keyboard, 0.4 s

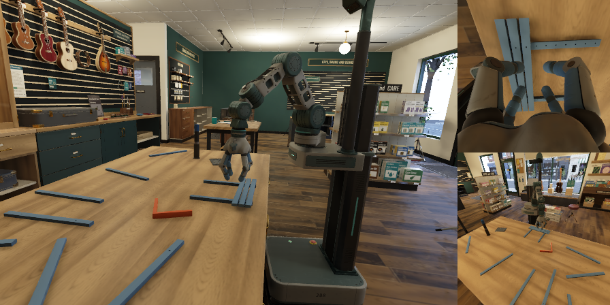R 39 297 943, -2 100 0, -54 -1 84, 56, tips 0 -37 157, 38 0 158, 0 37 157, -37 0 157. Base. Camera 398, 1 21 98, 100 -4 0

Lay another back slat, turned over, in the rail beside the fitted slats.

> a70 f3 w29 e14 j8
